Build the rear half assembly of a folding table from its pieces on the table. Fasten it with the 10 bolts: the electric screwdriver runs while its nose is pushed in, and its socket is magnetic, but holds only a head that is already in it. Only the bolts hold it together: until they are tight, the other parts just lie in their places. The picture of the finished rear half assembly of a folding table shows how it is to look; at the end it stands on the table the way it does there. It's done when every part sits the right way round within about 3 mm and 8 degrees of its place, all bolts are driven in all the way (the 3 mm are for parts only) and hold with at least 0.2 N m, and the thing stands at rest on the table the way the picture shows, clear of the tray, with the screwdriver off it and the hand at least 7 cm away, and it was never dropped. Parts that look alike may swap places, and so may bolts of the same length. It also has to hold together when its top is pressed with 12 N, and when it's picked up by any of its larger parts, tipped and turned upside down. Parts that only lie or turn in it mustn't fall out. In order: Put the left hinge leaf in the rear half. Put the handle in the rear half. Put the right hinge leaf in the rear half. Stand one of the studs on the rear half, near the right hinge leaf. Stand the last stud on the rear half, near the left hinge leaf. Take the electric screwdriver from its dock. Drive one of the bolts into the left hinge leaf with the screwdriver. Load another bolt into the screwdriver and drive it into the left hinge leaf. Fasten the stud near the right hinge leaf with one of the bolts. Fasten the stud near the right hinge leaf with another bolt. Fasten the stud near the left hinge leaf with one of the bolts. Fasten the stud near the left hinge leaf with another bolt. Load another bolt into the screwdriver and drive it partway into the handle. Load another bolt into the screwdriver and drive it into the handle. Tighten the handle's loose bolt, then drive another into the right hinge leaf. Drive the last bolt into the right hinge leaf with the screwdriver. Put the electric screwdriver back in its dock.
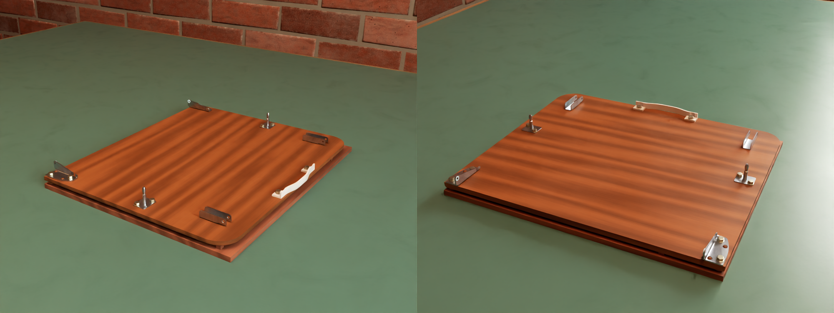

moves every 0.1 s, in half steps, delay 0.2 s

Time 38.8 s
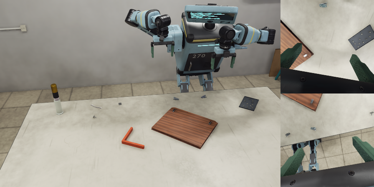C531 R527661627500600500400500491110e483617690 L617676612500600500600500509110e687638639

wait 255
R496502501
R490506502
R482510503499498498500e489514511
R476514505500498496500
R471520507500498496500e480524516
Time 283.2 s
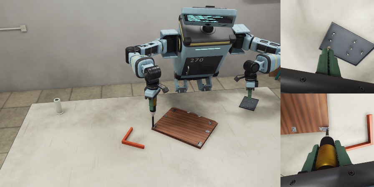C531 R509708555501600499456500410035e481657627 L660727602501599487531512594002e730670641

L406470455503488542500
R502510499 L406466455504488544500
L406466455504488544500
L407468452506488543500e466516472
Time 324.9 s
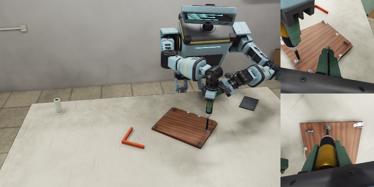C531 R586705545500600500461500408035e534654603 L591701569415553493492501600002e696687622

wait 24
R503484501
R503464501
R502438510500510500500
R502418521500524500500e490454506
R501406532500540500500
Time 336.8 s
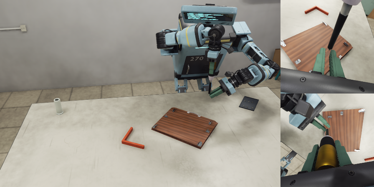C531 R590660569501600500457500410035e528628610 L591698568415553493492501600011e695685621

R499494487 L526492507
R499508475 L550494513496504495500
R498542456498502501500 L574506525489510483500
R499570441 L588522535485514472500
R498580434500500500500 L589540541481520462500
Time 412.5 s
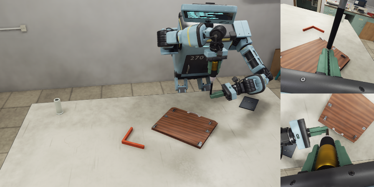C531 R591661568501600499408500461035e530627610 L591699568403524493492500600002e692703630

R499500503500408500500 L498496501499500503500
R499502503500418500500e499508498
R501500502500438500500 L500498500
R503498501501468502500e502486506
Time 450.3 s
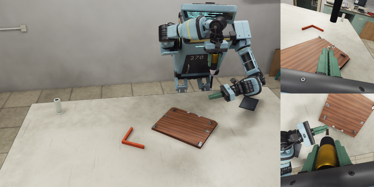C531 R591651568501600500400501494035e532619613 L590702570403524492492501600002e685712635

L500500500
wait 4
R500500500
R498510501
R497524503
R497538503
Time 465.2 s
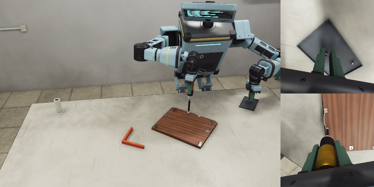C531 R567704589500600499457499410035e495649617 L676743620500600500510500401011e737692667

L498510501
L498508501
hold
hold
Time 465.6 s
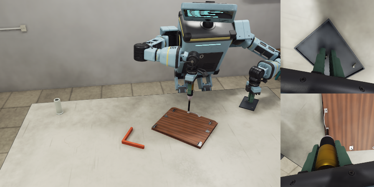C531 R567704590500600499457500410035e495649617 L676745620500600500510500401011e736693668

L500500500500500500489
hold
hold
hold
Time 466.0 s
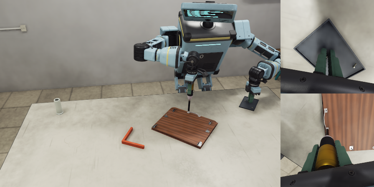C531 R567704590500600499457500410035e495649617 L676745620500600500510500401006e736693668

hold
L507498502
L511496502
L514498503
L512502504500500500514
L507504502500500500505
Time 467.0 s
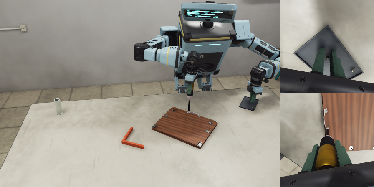C531 R567704590500600499457500410035e495649617 L679745621500600500510500401011e738691670

L477470496
L474476495
L480484497500500500503
L489492500
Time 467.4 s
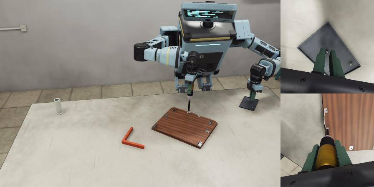C531 R567704590500600499457500410035e495649617 L675739620500600500510500401011e736692666

L496498501500500500495
hold
hold
hold
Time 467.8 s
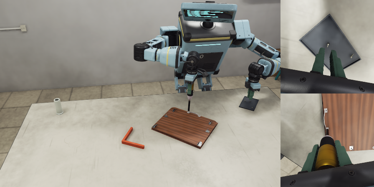C531 R567704590500600499457500410035e495649617 L673738620500600500511500401008e736692665

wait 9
R498500501
R498502501
R500504500
R499502498
hold
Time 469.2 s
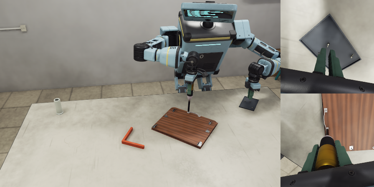C531 R567705590500600499457500410035e495649617 L673738620500600500511500401008e736692665

hold
hold
hold
Re499526498
hold
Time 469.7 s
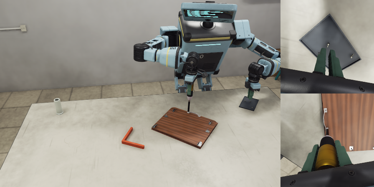C531 R567705589500600499457499410035e495649617 L673738620500600500511500401008e736692665

R500500500
hold
R501500502
hold
R500502500
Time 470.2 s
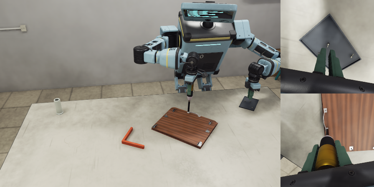C531 R567705589500600499457499410035e495653617 L673738620500600500511500401008e736692665

R500504500
R501504502
R501502502
R503502501
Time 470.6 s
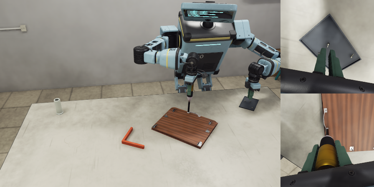C531 R567706590500600499457500410035e495653617 L673738620500600500511500401008e736692665

hold
hold
hold
hold
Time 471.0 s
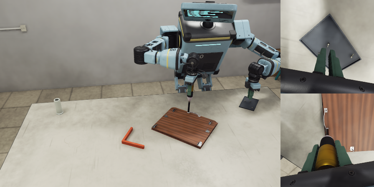C531 R567706590500600499457499410035e495653617 L673738620500600500511500401008e736692665

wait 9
L500510500500502500500
R501500497 L498524501500504500500
L496528500500504500500
R498500501 L495526498500504500500
R497500499 L497520499
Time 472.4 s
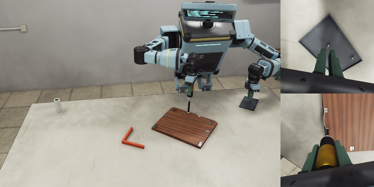C531 R567706590500600500457500410035e495653617 L673741620500600500509500400008e735694665

L498512501
L500508500
R503502501 L500506500500500500492
R501502502 L500504500
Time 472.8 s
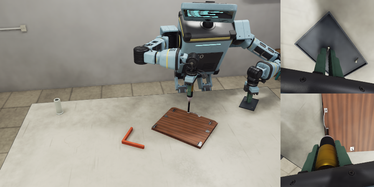C531 R567706589500600500457500410035e495653617 L673745620500600500507500400008e734695666

R498500501
hold
R502500499
R502502499
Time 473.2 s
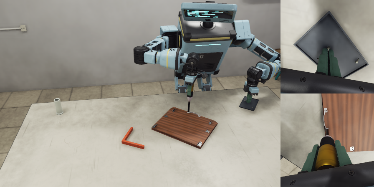C531 R567706590501600499457500410035e494653617 L673745620500600500507500400002e734695666

R502506499
R499510498
R499512498
R500512500
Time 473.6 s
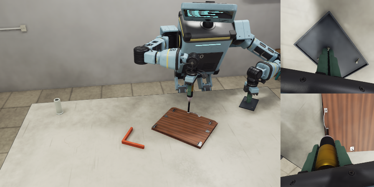C531 R567707590500600499457499410035e495654617 L673745620500600500507500400002e734695666

R500510500
hold
R500510500
hold
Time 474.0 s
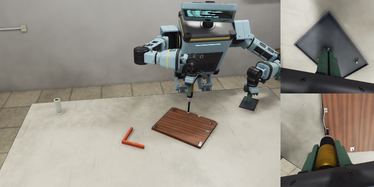C531 R567707590500600499457499410035e495654617 L673745620500600500507500400002e734695666

R500508500
hold
hold
R500510500
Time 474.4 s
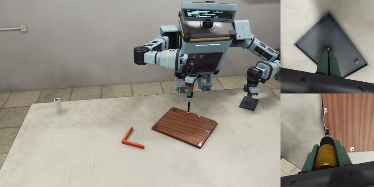C531 R567708590500600499457499410035e495654617 L673745620500600500507500400002e734695666

hold
R502510499
hold
R500504500500498500500
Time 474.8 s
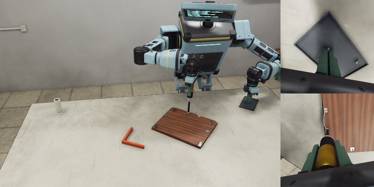C531 R567708590500600499457499410035e495654617 L673745620500600500507500400002e734695666

R500498500499494498500
R500496500499488498500
R500494500500486500500
R500494500500496500500
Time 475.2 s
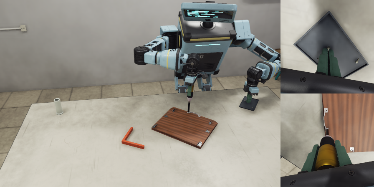C531 R567707590500600499459499409035e495654617 L673745620500600500507500400002e734695666

R499494498500508500500
R499494498500504500500
R502492499500492500500
R502492499500496500500
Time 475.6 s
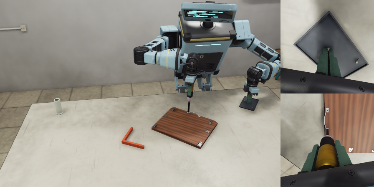C531 R567707590500600500460500408035e495654617 L673745620500600500507500400002e734695666

R502494499500508500500
R500494500
R502492499500500500500
R504486499
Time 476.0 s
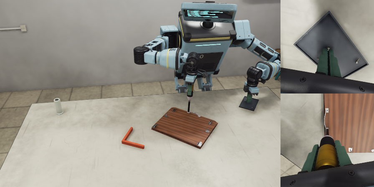C531 R567705589500600500460500408035e495653617 L673745620500600500507500400002e734695666

R506478498500498500500
R505472496
R503474497
R503482497
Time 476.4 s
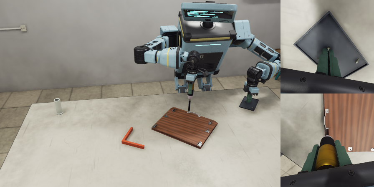C531 R568701589500600500461500408035e496652616 L673745620500600500507500400002e734695666

R502492499
hold
hold
hold
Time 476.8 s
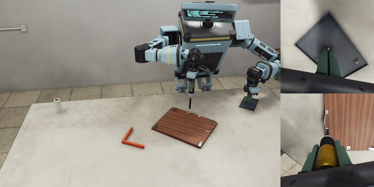C531 R568699589500600500461500408035e496651616 L673745620500600500507500400002e734695666

hold
hold
hold
hold
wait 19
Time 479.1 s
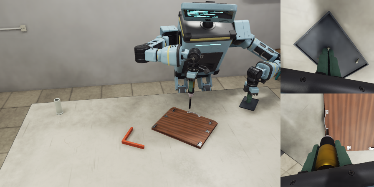C531 R568699589500600500461500408035e496651616 L673745620500600500507500400002e734695666

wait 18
R502488499e501488502 L500492500
R503470497500502500500 L499474498501502502500e504490494
R510450492500514500500e513472495 L488454492498514507500
R520440486500530500500 L471442485499530513500e497492475
R533418470497544499500e541450484 L458440473495544519500
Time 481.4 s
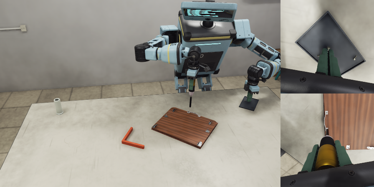C531 R569691587500600500454500411035e498648616 L671738619497600500500499400002e735693665

R540426463502554499500 L449466473493554522500e486504469
R544416458500558500500e560448483 L445474463490558523500
R543424460500558500500 L446482465488558524500
R541416463497558499500 L447478462483556524500
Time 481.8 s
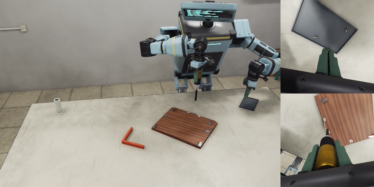C531 R577678580500600501426500432035e509638612 L661731613482598499465493406002e732693658

R537422467498558501500e559448497 L445482468481556524500
R534424466498556501500e560434507 L445482468480554525500
R535428467499554498500 L447484469477554524500
R529444474499544498500 L449484473474554523500
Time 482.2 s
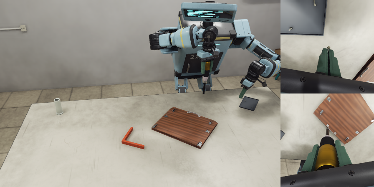C531 R585660572500600500405500470035e522626611 L649727605464593498433473431002e728694653

R521456483497530499500 L446476471470552522500
R509474490498516501500 L445476470468550523500
R503488497 L445478470466548524500
L447480467464548523500
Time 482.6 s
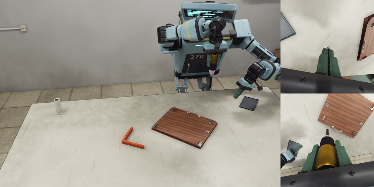C531 R590650568500600499400500494035e531620612 L637722599447585497420449469002e723697649

L448480464461546521500
L448478464459544522500
L449478468459542522500
L447480469457540521500
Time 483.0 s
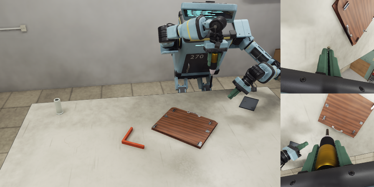C531 R590650568500600499400500494035e531620612 L625718591432573495427433514002e716700645

L445480468453538522500
L445478470451536523500
L447476469450534521500
L447478469450530519500
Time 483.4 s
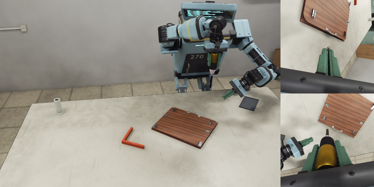C531 R590650568500600499400500494035e531620612 L614713584420559494448435556002e708704641

L449480468448528520500
L451478467446526521500
L451476467444524521500
L452476469444522521500
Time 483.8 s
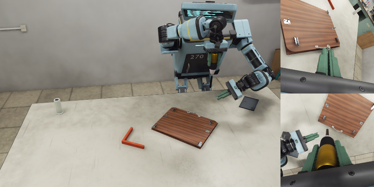C531 R590650568500600499400500494035e531620612 L602708577410544493473458586002e699707638

L454478470445518519500
L463482476453514516500
L473486480466510511500
L484492487481504507500
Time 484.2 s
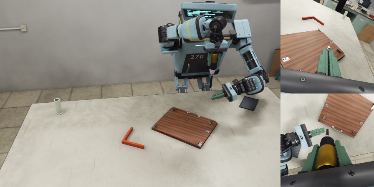C531 R590650568500600499400500494035e531620612 L592703571404526493491495599002e688710636

L494496496493502503500
L498500501498500501500
hold
hold
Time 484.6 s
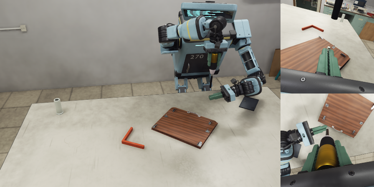C531 R590650568500600499400500494035e531620612 L590702569403523492492501600002e685710635

hold
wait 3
R500508500e496498501
R499522503
R501534504
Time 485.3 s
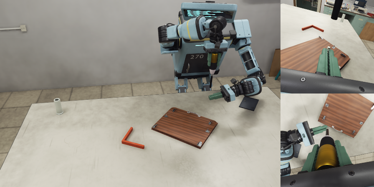C531 R590652568500600499400500494035e531620612 L590702569403523492492500600002e685710635

R503542503502502499500
R505540502
R504530500
R502516499
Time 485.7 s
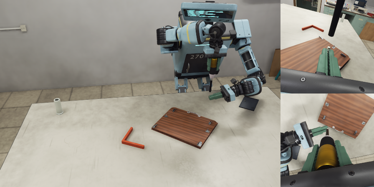C531 R591660569500600500400500495035e528624611 L590703569403523492492500600002e685710635

hold
hold
hold
hold
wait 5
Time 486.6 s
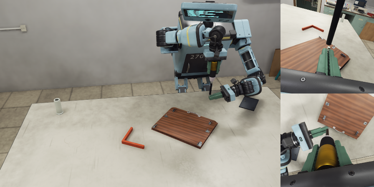C531 R591662569501600500400501495035e528625610 L590702569403523492492500600002e685710635

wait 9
L502496499
L505490496
L505486496
L503490497
L500494500
L498496501
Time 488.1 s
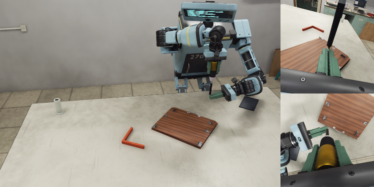C531 R591662569501600500400501495035e528625610 L591700569403523492492500600002e685709634

L498496501
L498496501
L500500500
hold
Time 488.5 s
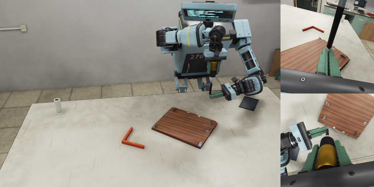C531 R591662569501600500400501495035e528625610 L591700569403524492492500600002e685709634

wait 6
L500498500
R500498500500488500500
R500498500500456500500 L500496500
R500498500500426500500
R500498500500412500500e503508497
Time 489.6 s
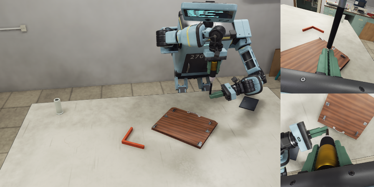C531 R591662569501600500401501487035e528626610 L591700569403523492492500600002e685709634

R502498499500410500500
R503498501500408500500 L500500500
R501498502500416500500e501506497
R501498502500434500500
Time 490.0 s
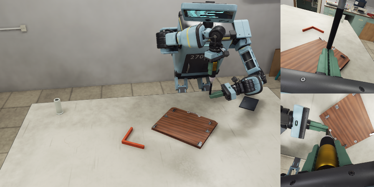C531 R591662568501600500436501423035e529629609 L591699569403523492492500600001e686709634

R501498502500460500500e500488504
R503498501500496500500e500480506
R503496501500516500500
R500496500500514500500
